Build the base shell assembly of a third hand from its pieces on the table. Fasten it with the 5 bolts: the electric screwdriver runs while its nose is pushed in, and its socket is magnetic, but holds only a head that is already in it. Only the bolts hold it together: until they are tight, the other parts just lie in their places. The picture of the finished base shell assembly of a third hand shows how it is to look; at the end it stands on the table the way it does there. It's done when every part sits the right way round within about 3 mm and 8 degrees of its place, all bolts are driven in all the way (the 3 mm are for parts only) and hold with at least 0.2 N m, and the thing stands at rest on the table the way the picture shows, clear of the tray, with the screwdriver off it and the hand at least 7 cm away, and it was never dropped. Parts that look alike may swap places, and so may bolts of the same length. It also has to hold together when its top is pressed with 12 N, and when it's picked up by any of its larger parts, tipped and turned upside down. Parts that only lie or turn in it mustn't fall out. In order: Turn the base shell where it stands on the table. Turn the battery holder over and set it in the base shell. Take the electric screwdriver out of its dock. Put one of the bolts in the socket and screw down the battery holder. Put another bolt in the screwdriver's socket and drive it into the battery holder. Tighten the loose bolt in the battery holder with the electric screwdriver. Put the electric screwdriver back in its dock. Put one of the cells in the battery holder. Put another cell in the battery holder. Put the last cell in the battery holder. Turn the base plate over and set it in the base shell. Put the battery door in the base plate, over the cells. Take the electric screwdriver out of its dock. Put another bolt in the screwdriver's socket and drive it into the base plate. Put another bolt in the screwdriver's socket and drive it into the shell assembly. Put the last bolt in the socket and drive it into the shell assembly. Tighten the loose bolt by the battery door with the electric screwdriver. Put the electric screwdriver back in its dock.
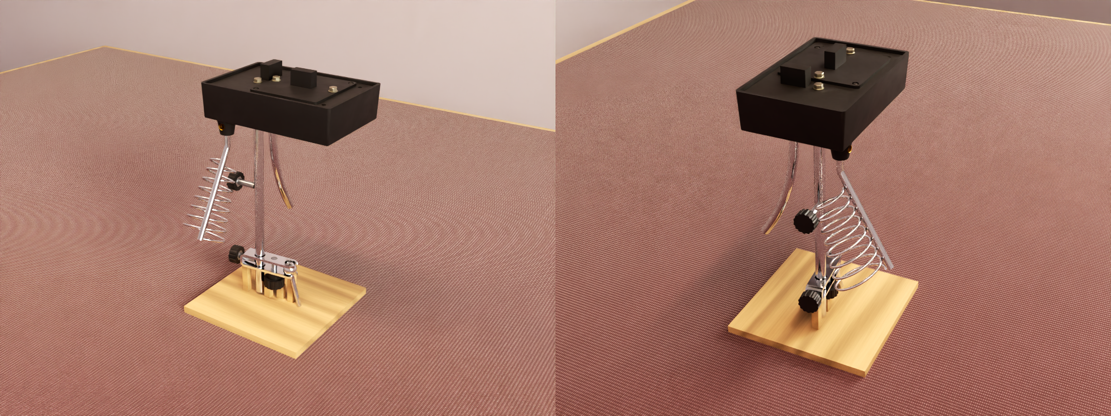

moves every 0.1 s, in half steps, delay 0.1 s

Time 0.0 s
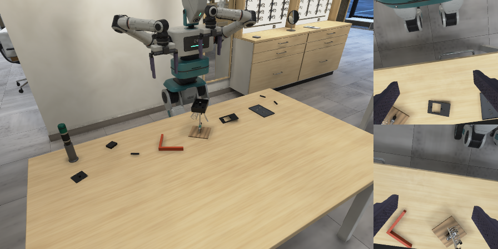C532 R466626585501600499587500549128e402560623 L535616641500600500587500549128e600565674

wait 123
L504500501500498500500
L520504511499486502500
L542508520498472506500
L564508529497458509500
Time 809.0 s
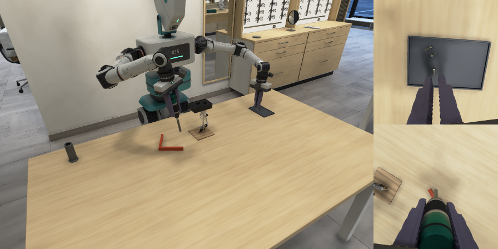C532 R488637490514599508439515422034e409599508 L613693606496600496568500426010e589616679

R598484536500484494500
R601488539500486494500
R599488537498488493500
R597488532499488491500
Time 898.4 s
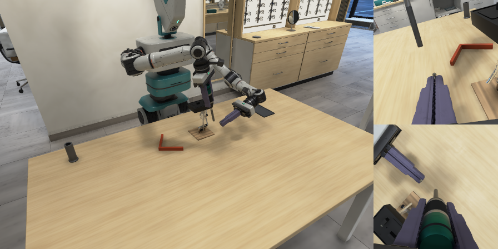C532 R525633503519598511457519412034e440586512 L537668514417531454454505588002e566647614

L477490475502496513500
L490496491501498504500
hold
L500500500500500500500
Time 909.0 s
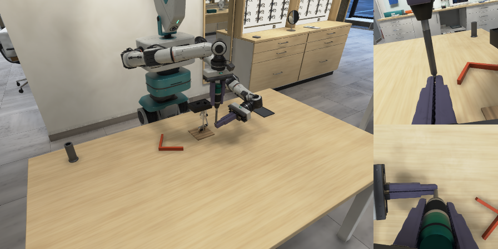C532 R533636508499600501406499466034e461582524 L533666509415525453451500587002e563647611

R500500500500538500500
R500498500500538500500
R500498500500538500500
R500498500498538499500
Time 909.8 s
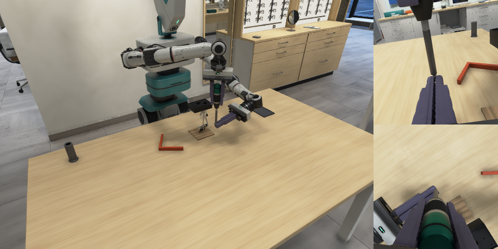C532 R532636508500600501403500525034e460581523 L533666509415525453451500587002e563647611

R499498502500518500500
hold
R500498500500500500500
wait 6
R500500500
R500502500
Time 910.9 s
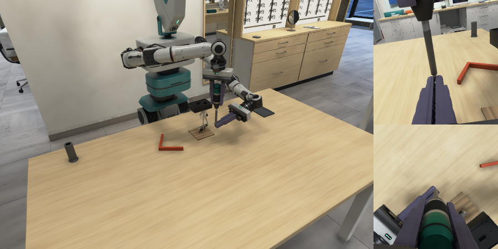C532 R532636509500600501407500536034e460581523 L533666509415525453451500587002e563647611

R500502500500486500500
R499500502500470500500
R500500500500464500500
R500500500500462500500
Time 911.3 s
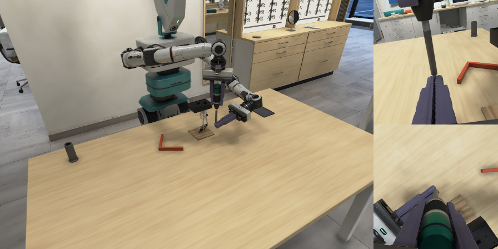C532 R532637509500600501402500522034e460581523 L533666509415525453451500587002e563647611

R500500500500462500500
R500502500500462500500 L500498500499500502500
R500502500500462500500
R500500500500462500500
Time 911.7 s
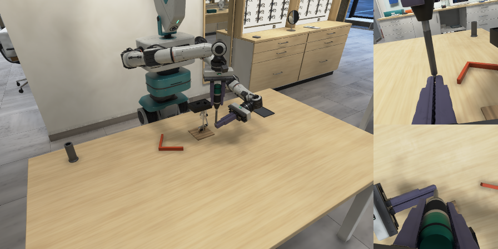C532 R532637508499600501400499492034e461582523 L533667509415525453451500587002e563647611

R500500500500462500500
R500500500501462498500
R498500499501462498500
R498500499501462498500
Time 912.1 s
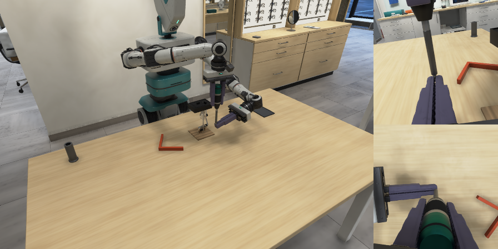C532 R533637508499600501407499463034e461582523 L533666509415525453451500587002e563647611

R498500499500462500500
R500502500500462500500
R500502500498462499500
R500500500498462499500 L499496502
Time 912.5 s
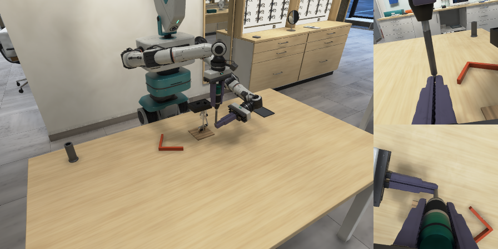C532 R533637508499600500422499438034e460583523 L533667509415525453451500587002e563647611

R500500500500464500500
R500502500500466500500
R500502500500476500500
R498502499
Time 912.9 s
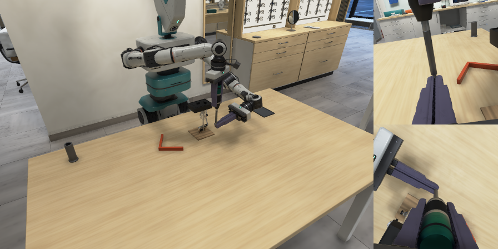C532 R533637508498600500441499419034e461583523 L533666509415525453451500587001e563647611

R497502501
hold
hold
hold
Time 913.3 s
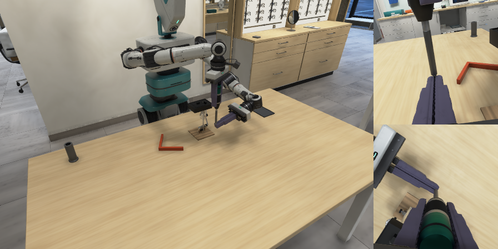C532 R533637508499600500443499418034e460583523 L533666510415525453451500587001e563647611

hold
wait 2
R498500499
R494492498501498496500
R487486494505494491500
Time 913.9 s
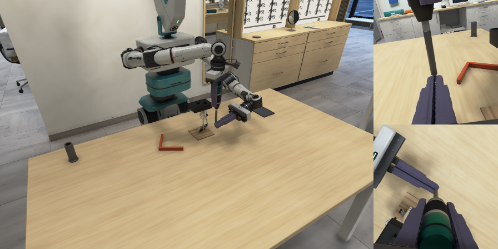C532 R533636508500600500443500418034e459583522 L533666509415524453451500587002e563647611

R474486483511486480500
R467488479513482473500
R468488481513484475500e418512462
R478488489508488482500 L500504500
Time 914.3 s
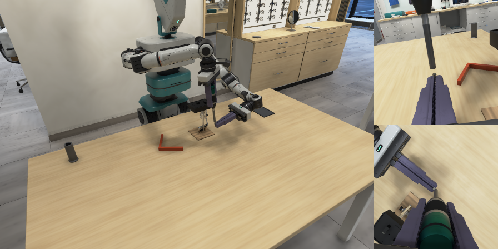C532 R527635504514599508452514413034e447585515 L533666509415524453451500587002e563647611

R491492495505494491500
hold
hold
hold
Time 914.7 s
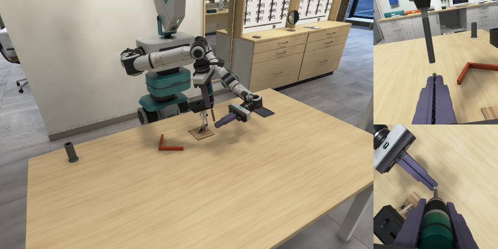C532 R526634503520597512457519412034e440586512 L533666509415524453451500587002e563647611

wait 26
R501500503
R504506506
R506508506497500501500
R507508504
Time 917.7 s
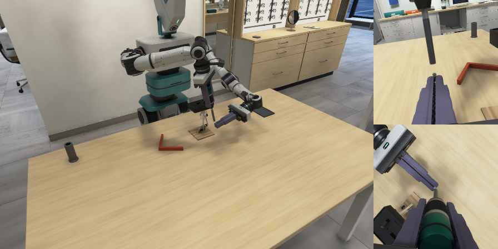C532 R526635504519597511457519412034e440586512 L533666509415524453451500587002e563647611

R506506502
R502508501
R502508501
R500506500
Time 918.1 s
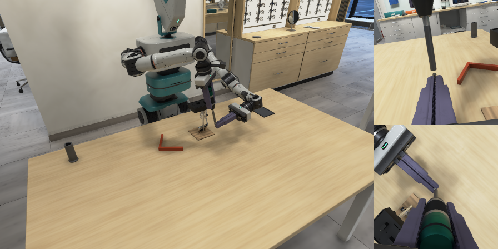C532 R527637504519598511457518412034e441587512 L533666509415524453451500587002e563647611

L500498500
R501498503
R503498503
R505498504
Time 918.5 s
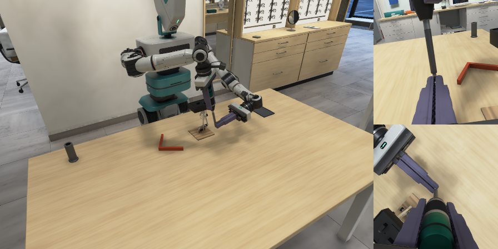C532 R527638504519598511457518412034e441587512 L533666509415524453451500587002e563647611

R507498504499500504500
R511496506494500511500
R516494509491500516500
R517494512490500518500
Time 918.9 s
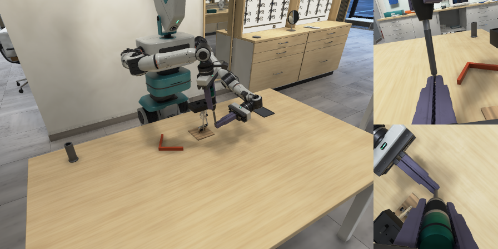C532 R529637505515599509456514411034e445586514 L533666509415524453451500587002e563647611

R517496512490500518500
R518498510490500518500
R514498509494508513500
R507500504496524505500
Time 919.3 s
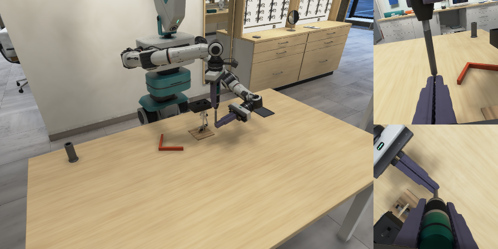C532 R533637507500600501455501411034e458582522 L533666509415524453451500587002e563647611

R500500500500534500500
R499500497500538500500
R500498500500538500500
R499498502500538500500
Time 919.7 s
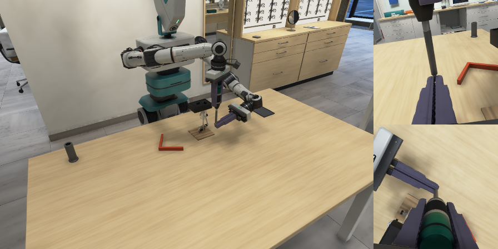C532 R533637508498600500436498424034e461582523 L533666509415525453451500587002e563647611

R499498502500538500500
R500498500500538500500
R502498501500538500500
R502498501500538500500
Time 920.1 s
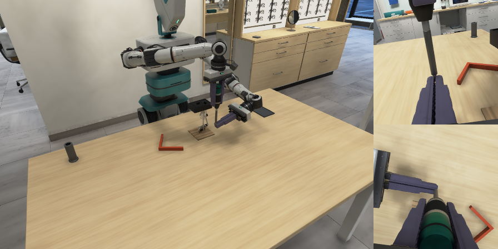C532 R533637508498600500416499446034e461582524 L533666509415524453451500587002e563647611

R499498502500538500500
R499498502500538500500
R500498500500536500500
R500500500500536500500
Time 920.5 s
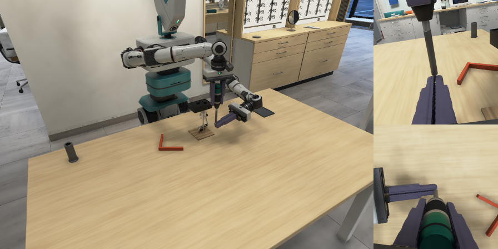C532 R532637508498600501404499473034e461581524 L533666509415524453451500587002e563647611

R500500500500538500500
R500498500500538500500
R500498500500538500500
R499498502500538500500
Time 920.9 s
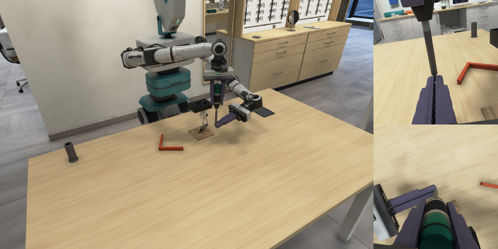C532 R532637508499600501400499501034e460581524 L533666509415524453451500587002e563647611

R499498502500538500500
R500498500500538500500
R500500500502528501500
R497500501502512501500
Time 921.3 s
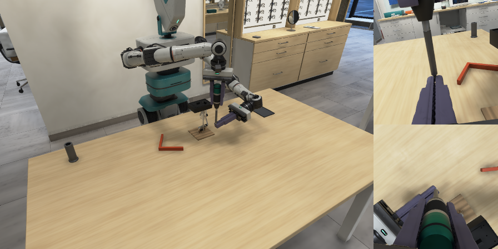C532 R532637509500600501405499531034e460581523 L533666509415524453451500587002e563647611

hold
R497498501499500502500 L500498500
R499498502
hold
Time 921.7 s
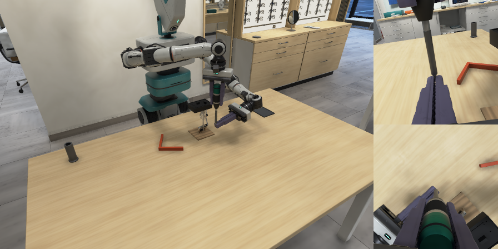C532 R532637509500600501407499536034e460581523 L533666509415524453451500587002e563647611

hold
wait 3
R500500500
R500502500
R502502501502488501500
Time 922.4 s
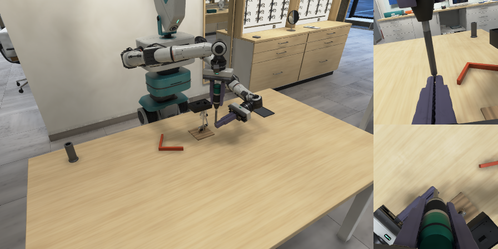C532 R532637509499600501407499536034e460581524 L533666509415524453451500587002e563647611

R499500502502472501500
R499500502501464498500
R497500503501462498500
R497500501502462501500
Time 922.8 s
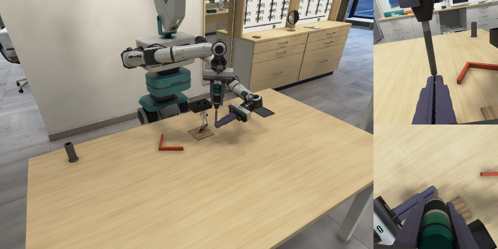C532 R532637508499600501401499515034e460581524 L533666510415525453451500587002e563647611

R499500502502462501500
R499500502502462501500
R499500502502462501500
R499502502502462501500
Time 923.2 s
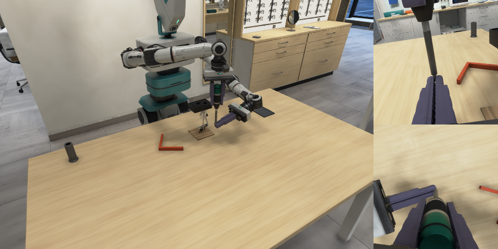C532 R532637508498600501401498486034e460581523 L533666510415525453451500587002e563647611

R500500500500462500500
R498500499500462500500
R498500499503462499500
R500498500503462499500
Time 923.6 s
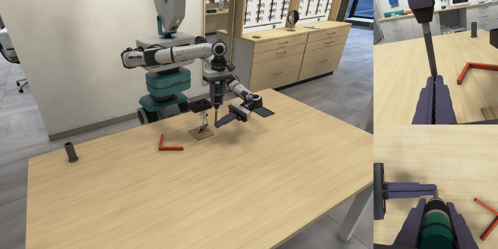C532 R533637508498600500411498454034e460582523 L533666509415524453451500587001e563647611

R500498500500464500500
R499498502500464500500
R499498502500462500500
R498498499500462500500
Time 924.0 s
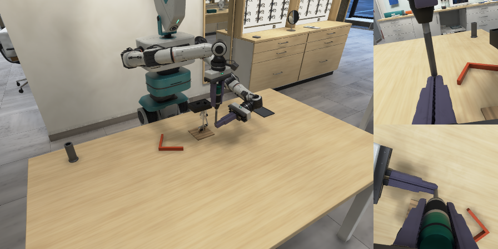C532 R533637508498600500425498433034e461582523 L533666509415524453451500587002e563647611

R500498500500462500500
R500498500502474501500
R499500502
R499500502500498500500
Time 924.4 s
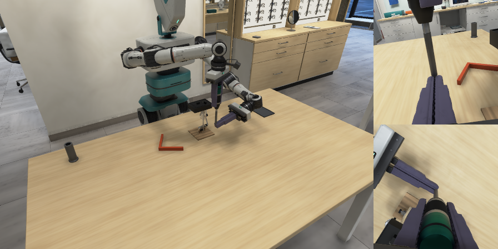C532 R533637508498600499442498418034e461582523 L533666509415524453451500587001e563647611

hold
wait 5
L500500500500500500514
R500496500 L500500500500500500506
hold
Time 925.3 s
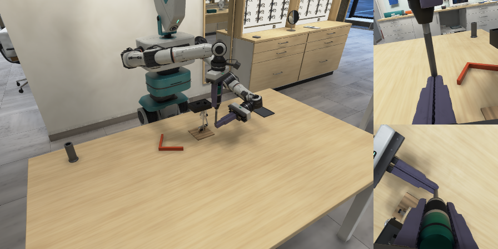C532 R533637508498600499443498418034e461582523 L533666509415524453451500587001e563647611

hold
hold
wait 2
R500496500
R500492500
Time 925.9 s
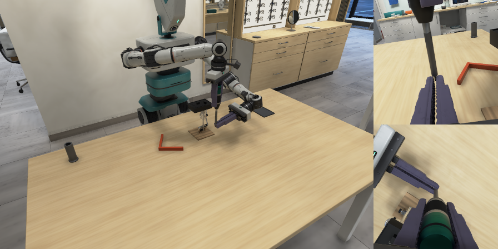C532 R533637508498600499443498418034e461582523 L533666509415524453451500587004e563647611

R500486500
R500482500
R498482499
R498484499
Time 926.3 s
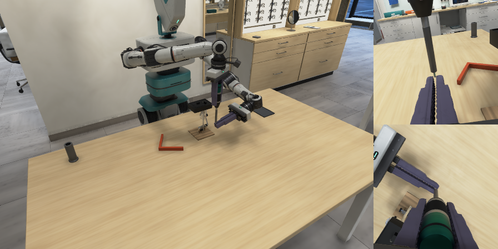C532 R533634508498600499443498418034e461581524 L533666509415524453451500587004e563647611

R498488499
R499492502
R499494502
hold
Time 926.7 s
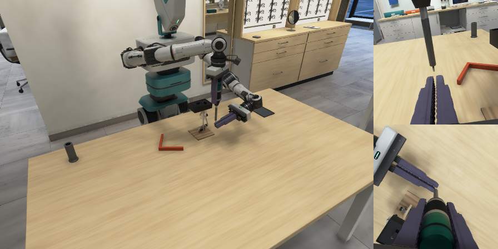C532 R533633508498600499443498418034e461580524 L533666509415524453451500587004e563647611

hold
hold
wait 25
R499494502 L505500504500500500505
R498480506500502500500 L518496516
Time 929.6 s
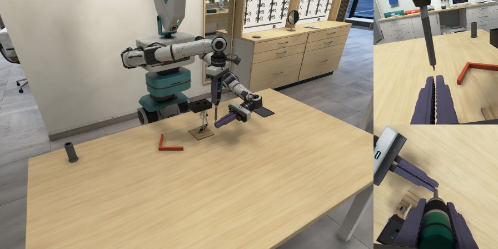C532 R533632508498600499443498418034e461580524 L533666509415524453451500587004e563647611

R495462515500506500500 L533492534500500500525
R486448535500514500500 L543488556499500502500
R476442553500522500500 L545482574497500501538
R471440562500526500500e466452500 L546478585497500503500
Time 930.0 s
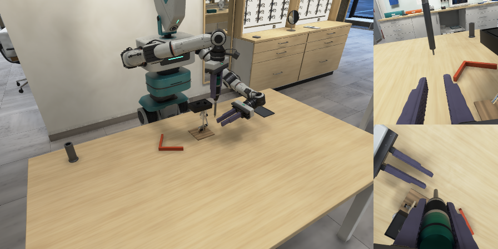C532 R531624513498600499436498423034e458575524 L540664519415524452451500587040e569649622

R470448566500528500500 L537476586499500504528e520518574
R471464568500528500500e470462503 L521476578499500504500
R471480570502526501500 L500480571499502504514
R469494574502526501500 L479480565499502504500
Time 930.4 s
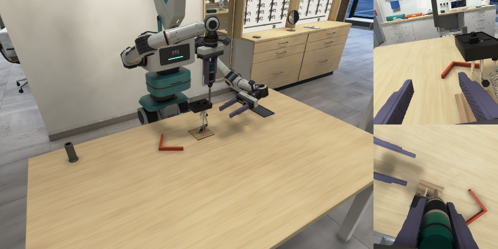C532 R525615526499600499423498436034e453567524 L547660535416522451450500587078e572652635

R471504568502522501500 L458480558499502504507
R478508554502516501500 L440478548496500505500
R485508533502512501500 L433480537
R493504515 L443484526499502504500
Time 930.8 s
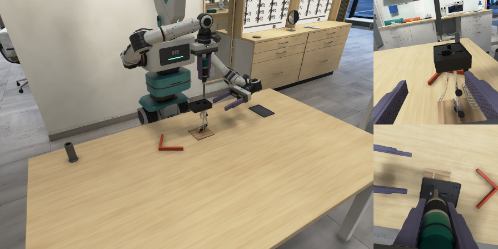C532 R519615540499600500414499449034e448564524 L538655547415519451450500587099e571656650

R499500504 L460488514
L479494506
L495498503500500500506
hold
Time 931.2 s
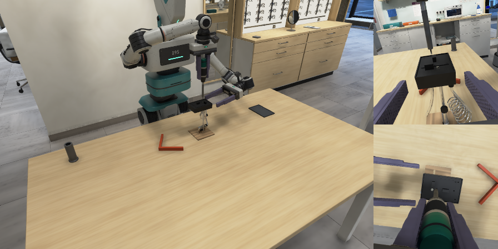C532 R518616542499600500413499452034e448564523 L529652551415518451450500587099e570658655

hold
hold
L500500500499502502506
L500500500499500502497
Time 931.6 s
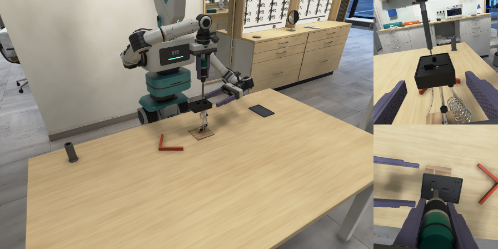C532 R518616542499600500413499451034e448564523 L529652551415518451450500587105e570658655

L498500499500500500500
hold
hold
hold
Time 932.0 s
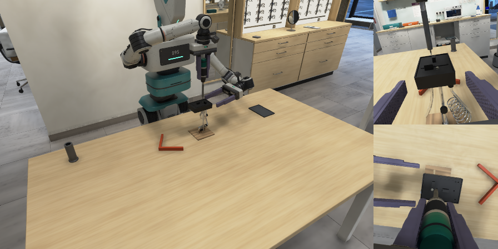C532 R518616542499600500413499451034e448564523 L529652551414517451451500587102e570658655

hold
hold
hold
hold
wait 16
